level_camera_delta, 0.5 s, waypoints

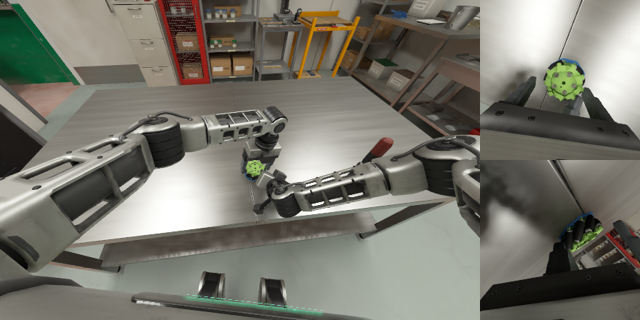R 103 495 341, -5 61 79, -89 -40 24, 0. L 58 474 358, -16 99 -3, 95 16 26, 89. Base. Head 5 50. Camera 516, 0 77 64, 100 0 0

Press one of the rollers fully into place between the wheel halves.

R502500504500502500500 L498501499498501501499 B500500500
